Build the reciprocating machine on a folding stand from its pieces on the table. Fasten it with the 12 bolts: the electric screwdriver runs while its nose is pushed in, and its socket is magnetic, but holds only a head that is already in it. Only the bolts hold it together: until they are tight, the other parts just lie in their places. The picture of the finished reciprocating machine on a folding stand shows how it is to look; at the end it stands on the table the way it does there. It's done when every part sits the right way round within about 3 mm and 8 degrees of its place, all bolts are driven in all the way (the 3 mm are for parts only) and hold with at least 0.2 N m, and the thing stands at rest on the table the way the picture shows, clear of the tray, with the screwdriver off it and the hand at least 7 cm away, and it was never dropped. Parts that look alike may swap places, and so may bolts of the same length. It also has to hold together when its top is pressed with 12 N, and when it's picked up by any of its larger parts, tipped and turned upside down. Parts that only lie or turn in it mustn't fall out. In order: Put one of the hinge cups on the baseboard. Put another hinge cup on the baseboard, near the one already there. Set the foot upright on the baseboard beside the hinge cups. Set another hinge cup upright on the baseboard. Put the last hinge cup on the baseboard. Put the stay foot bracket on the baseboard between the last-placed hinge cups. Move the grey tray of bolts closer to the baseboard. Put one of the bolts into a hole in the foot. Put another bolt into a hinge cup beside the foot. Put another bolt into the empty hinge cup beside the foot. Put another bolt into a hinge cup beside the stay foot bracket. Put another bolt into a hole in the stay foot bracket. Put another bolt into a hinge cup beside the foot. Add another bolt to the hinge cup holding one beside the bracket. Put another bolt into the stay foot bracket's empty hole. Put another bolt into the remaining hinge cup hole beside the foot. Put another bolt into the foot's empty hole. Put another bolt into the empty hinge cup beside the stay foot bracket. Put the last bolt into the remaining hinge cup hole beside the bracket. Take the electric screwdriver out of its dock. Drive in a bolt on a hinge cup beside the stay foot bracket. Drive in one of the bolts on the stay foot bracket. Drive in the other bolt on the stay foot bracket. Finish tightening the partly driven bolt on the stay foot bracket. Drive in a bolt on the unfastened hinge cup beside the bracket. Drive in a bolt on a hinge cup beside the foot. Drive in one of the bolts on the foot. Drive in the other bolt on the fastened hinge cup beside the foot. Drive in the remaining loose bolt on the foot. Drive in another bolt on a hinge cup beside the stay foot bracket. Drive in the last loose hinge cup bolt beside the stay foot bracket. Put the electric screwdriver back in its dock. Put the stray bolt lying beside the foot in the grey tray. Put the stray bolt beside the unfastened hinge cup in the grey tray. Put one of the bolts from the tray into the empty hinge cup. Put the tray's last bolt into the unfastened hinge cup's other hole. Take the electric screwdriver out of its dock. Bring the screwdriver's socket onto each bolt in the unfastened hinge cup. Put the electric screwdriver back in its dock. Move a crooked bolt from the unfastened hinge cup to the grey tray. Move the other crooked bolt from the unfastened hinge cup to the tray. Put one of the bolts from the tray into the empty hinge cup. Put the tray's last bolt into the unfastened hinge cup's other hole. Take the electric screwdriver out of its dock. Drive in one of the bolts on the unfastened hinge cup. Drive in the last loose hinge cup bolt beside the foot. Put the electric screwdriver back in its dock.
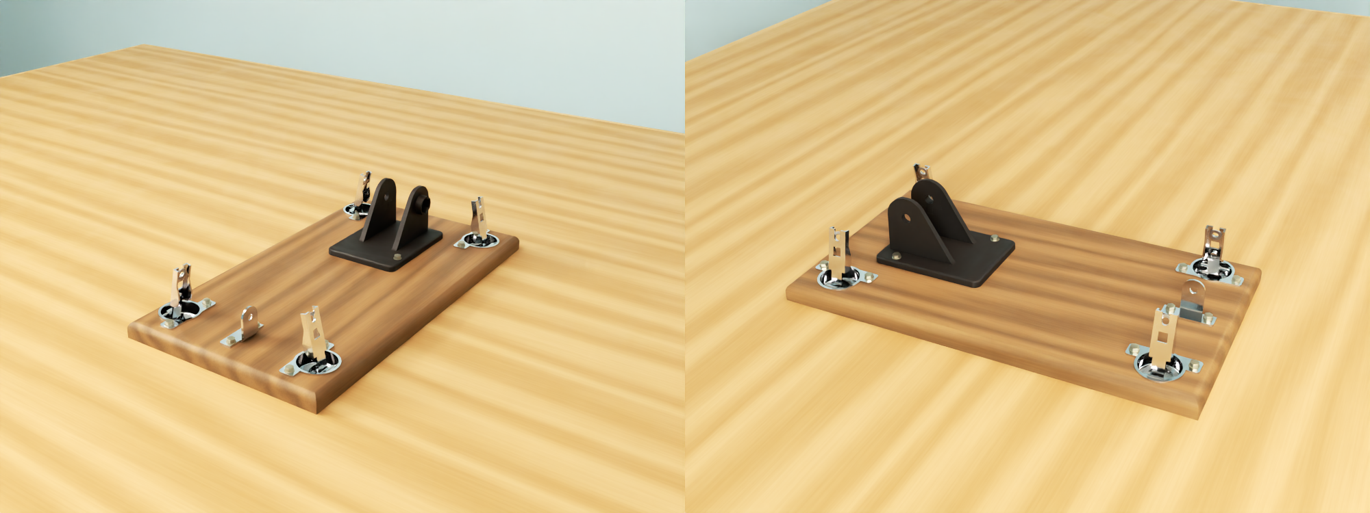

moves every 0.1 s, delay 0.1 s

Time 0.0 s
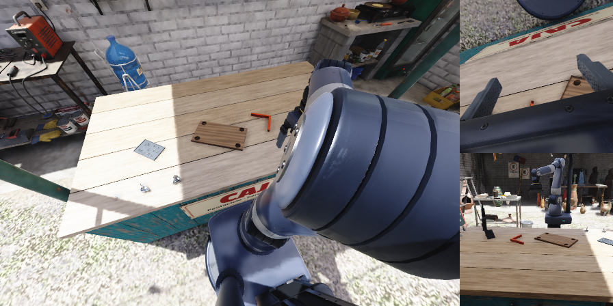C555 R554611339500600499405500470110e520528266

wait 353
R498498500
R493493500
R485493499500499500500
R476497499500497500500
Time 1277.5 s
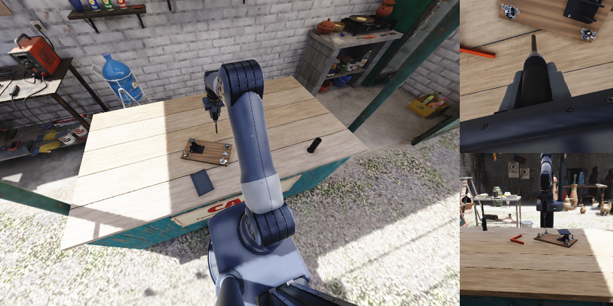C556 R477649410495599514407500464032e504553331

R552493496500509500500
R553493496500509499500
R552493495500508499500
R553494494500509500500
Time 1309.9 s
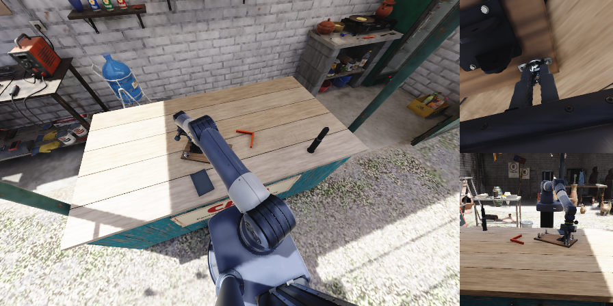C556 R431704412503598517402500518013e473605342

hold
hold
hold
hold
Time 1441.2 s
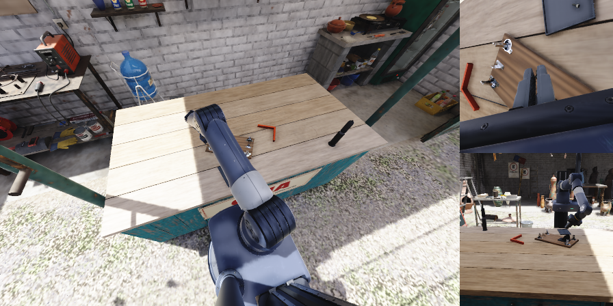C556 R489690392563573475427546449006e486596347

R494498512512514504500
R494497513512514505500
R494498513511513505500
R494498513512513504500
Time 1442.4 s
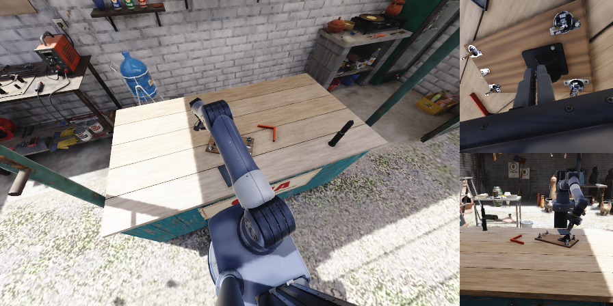C556 R480689410536593489411538525006e492593349

R494501513512513504500
R494502513512513504500
R494503514512513505500
R494503514512513505500
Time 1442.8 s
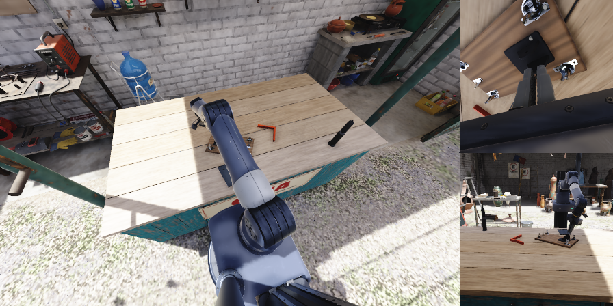C556 R477690416529596499417526549006e492593350

R494504514511513504500
R493506515511514504500
R493508515511513504500
R494510514510511503500
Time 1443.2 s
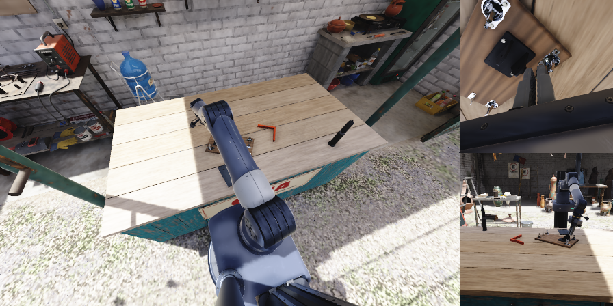C556 R474693423524597510428511568006e492594350

R494512513508509503500
R495515511506506502500
R497514507504503501500
R499513503
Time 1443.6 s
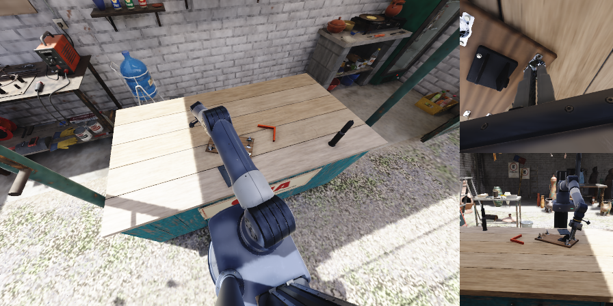C556 R471699428523596517436501577006e491601351

R501507501
hold
hold
hold
hold
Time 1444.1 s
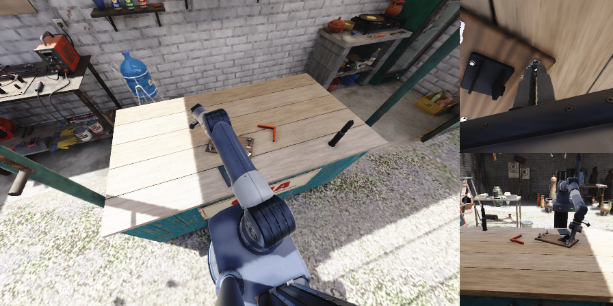C556 R471702429522596518437500577006e491604351

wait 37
R500501499
R499504499
R499505499
R500504499
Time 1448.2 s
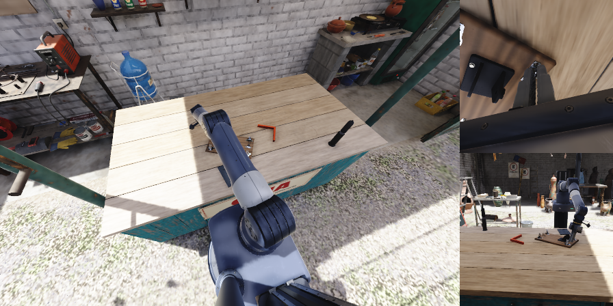C556 R471703429522596518437500577006e491605351

R500503500
R501504500
R501503500
R501502500
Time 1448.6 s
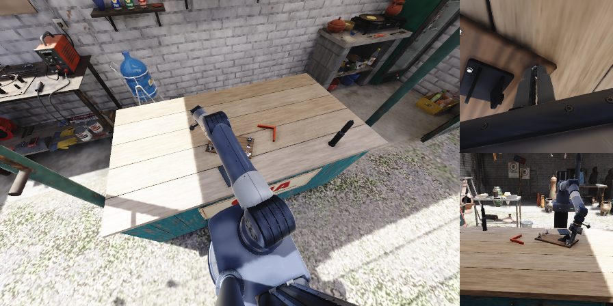C556 R471705429522596518437500577006e491607352

R501502499
R501502499
hold
R500500500
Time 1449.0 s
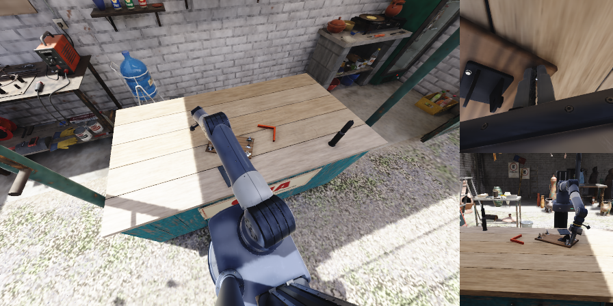C556 R471706429522596518437500577006e491608352

hold
R501500499
R501500499
R501501499
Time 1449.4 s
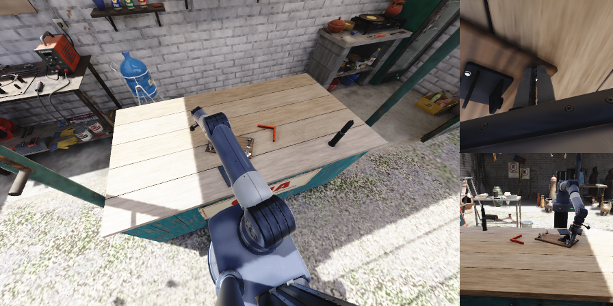C556 R471707429522596518437500577006e490609352

hold
R500501500
R500501500
R501501499
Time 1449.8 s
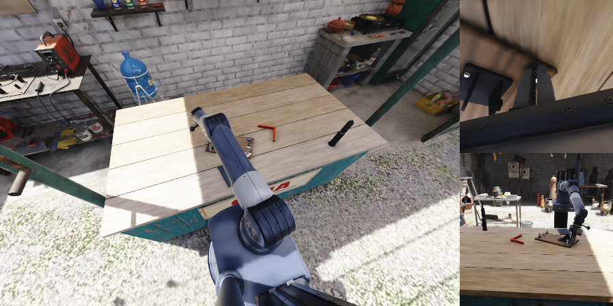C556 R470707429522596518437500577006e490609352

R501501499
R501501499
R501501499
R501501499
hold
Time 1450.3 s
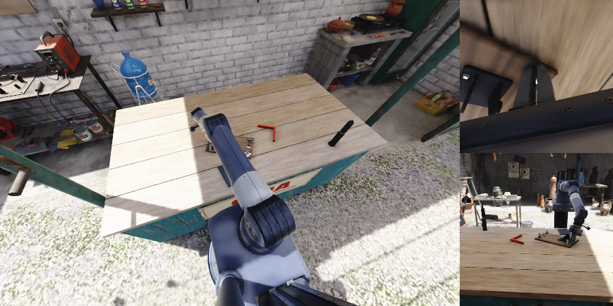C556 R470708429522596518437500577006e490610352

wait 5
R500502500
hold
hold
R500502499
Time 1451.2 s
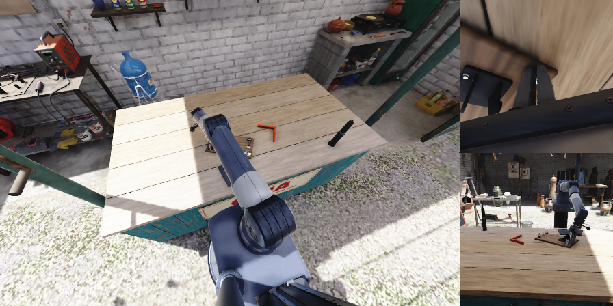C556 R470708429523596518437501577006e490611352

R500502498
R501502498
R502502498
R502502499
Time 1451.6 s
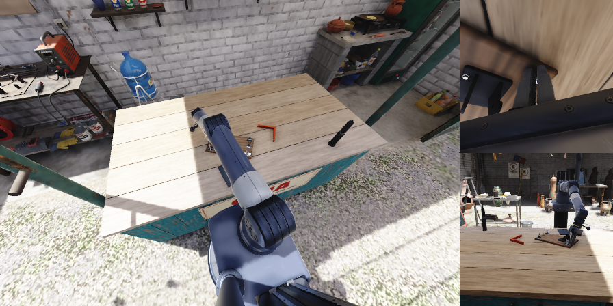C556 R470708429523596519437500577006e490610352

R502502500
hold
R501502500
hold
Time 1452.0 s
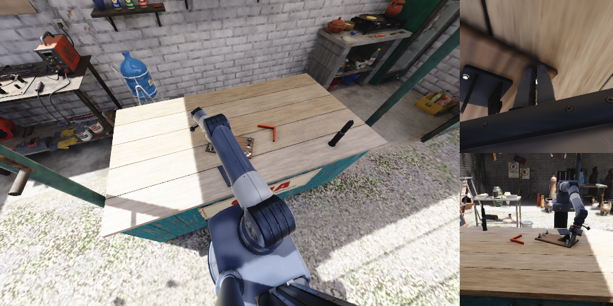C556 R470708429523596518437500577006e490611352

hold
hold
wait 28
R501501499
R501501499500500500514
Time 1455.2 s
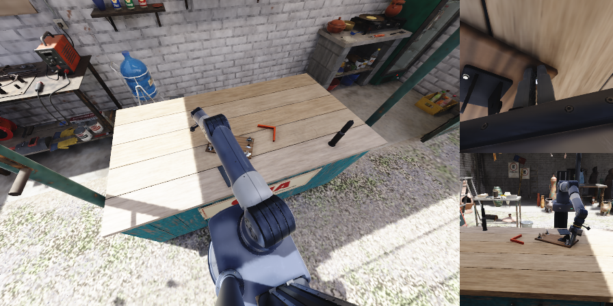C556 R470708429523596518437500577006e490611352

R501501499500501500507
hold
hold
hold
R501498499
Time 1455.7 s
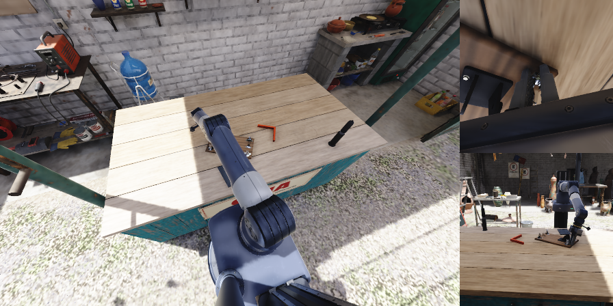C556 R470708429523596518437500578013e490611352

R501496499
R501493500
R501491500
R500488499
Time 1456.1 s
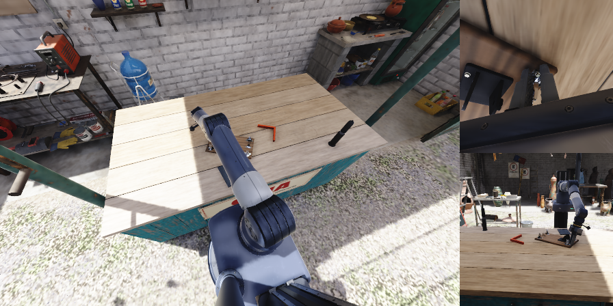C556 R471707429523596518437500578013e490610352

R500486499
R501484500
R501482500
R501479499
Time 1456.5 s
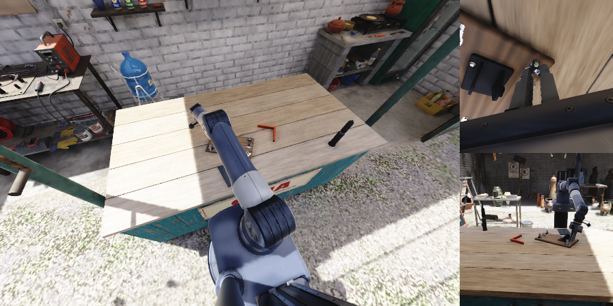C556 R471701429523596518437500578013e491605351

R502478495499499500500
R503478487497496500500
R504482481494493499500
R504489479491490498500
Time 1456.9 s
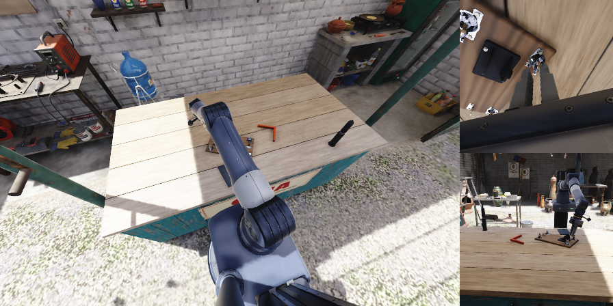C556 R471692426522596516434503575013e491595350

R504495480489488497500
R504497481488487497500
R504498481487487496523
R504499483488487496500
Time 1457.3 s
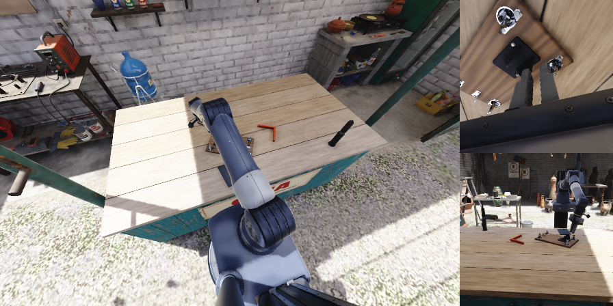C556 R473690417525597504422517560013e492591348

R503500483488487497500
R503500483488487497500
R503500483488486497500
R503500484488487497500
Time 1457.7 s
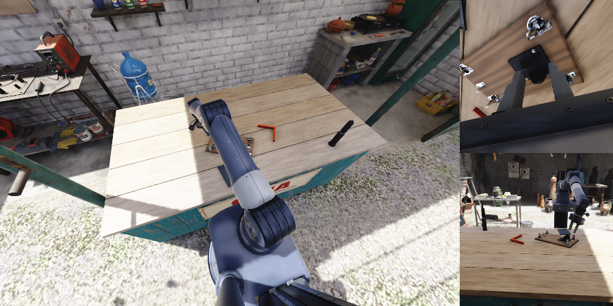C556 R474690410530595492413531539036e491592348

R504500484488487497500
R504501484488487497500
R504501485488487497500
R504501485488487497500
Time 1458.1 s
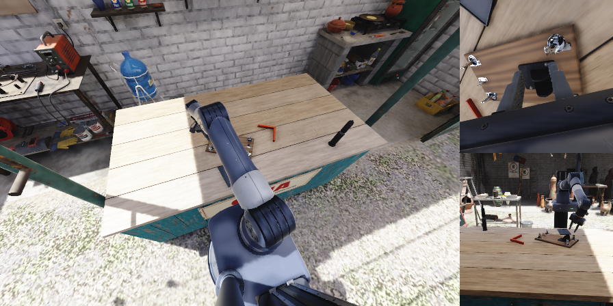C556 R475690403537591482409539514036e489594348

R504502484488487497500
R503502484488486497500
R503502484488486497500
R504501485488487496500
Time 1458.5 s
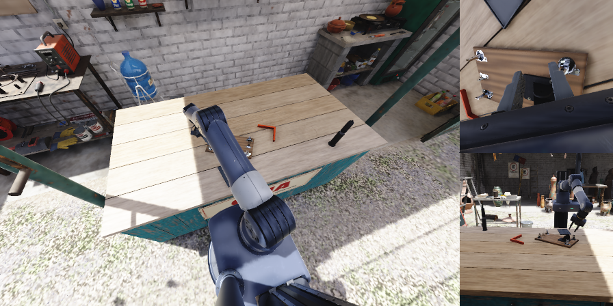C556 R476691397545585474411543487036e487598348

R505502485488487496500
R504502484488487497500
R504502484488487497500
R504502485488487497500
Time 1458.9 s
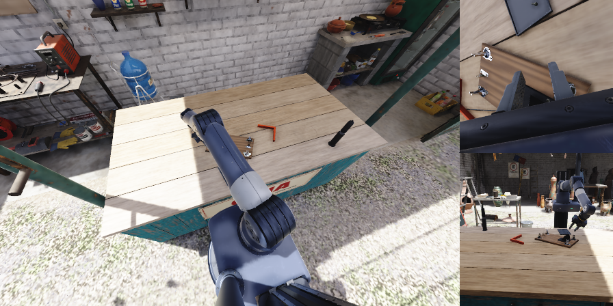C556 R477692390555578469418543462036e484601347

R504503485488486497500
R504502484489487497500
R504503484489487497500
R504502485488487497500
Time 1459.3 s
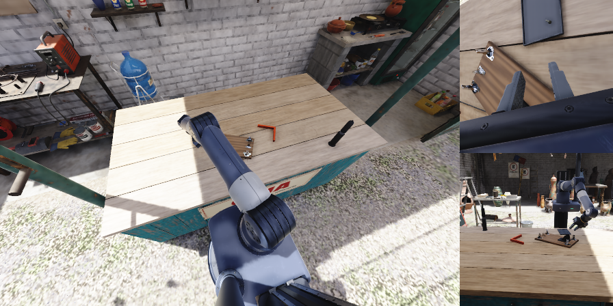C556 R479694383565569469430538439036e481603345

R504503484488487497500
R505503484488486497500
R505503484488486497500
R505503484488487497500
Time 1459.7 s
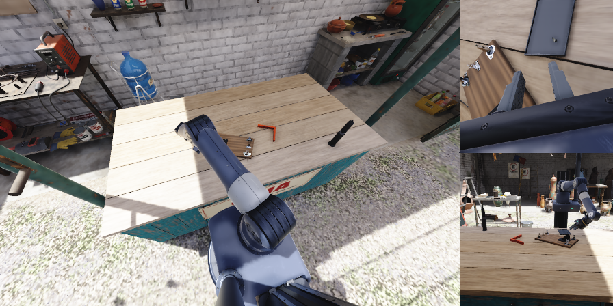C556 R481695377574560471447528420036e477604343

R505504483488487497500
R506505483488487497500
R506505483489487497500
R506505484490488497500
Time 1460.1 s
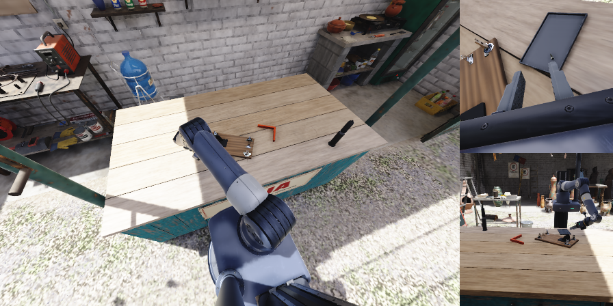C556 R483697370582552477465514407036e473605340

R506505485491489497500
R507506486492491498500
R507507487494494499500
R507507490497497500500
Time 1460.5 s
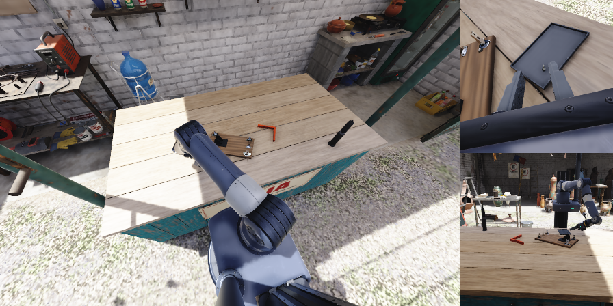C556 R485700363587546483480502402036e469605337

R506506493499499500500
R504503497
R502501498500500500500
R501499499
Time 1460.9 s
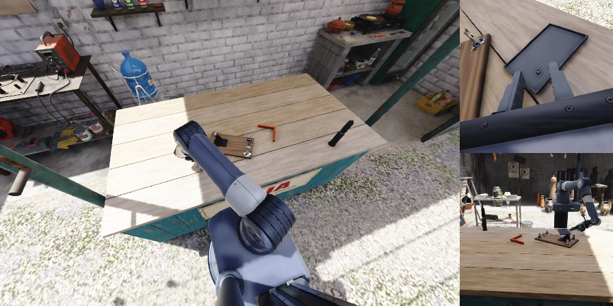C556 R487702361588545484482500402036e469606336

hold
hold
R501499500
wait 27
R502500499500500500477
R507503499500501500500
R512505498500503500500
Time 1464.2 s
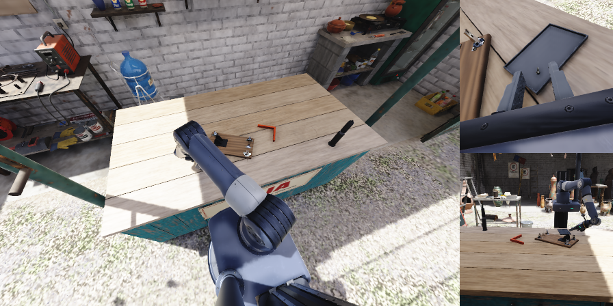C556 R487702361588545484482500402036e469606336

R512507498500504500500
R510508499500504500500
R509508499500503500500
R507506499500503501500
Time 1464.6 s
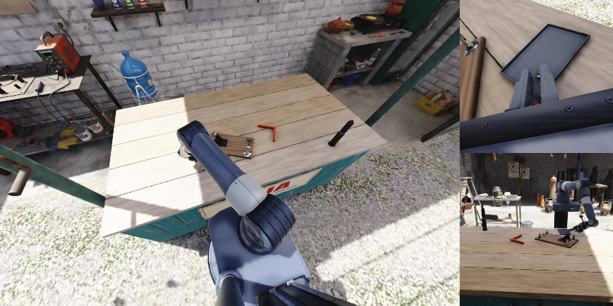C556 R491706361587545479477500403013e471608339

R505505499
R503505499500501500500
R502504499
R502504499
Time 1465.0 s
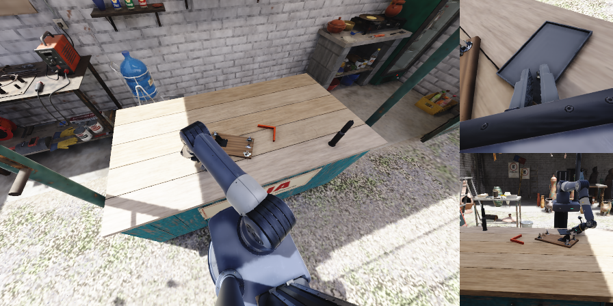C556 R493708361586545477474500403013e472610340

hold
R501502500
hold
hold
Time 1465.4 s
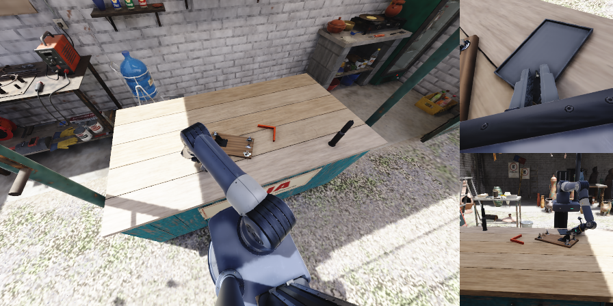C556 R494710361586545477474500403013e472611340

hold
R501501499500500501487
hold
hold
hold
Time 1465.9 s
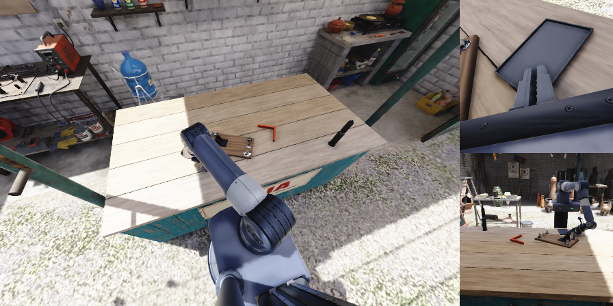C556 R494710361586545477474500403005e472611340

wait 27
R501498500
R501491500
R501482502
R500475505
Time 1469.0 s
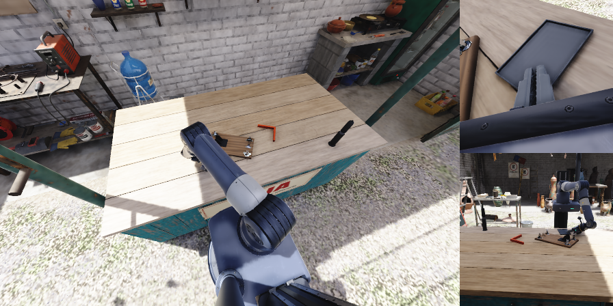C556 R494708361586545477474500403005e472609340

R499469510501500502500
R498465517501499506500
R498465524501498511500
R498471528502498514500
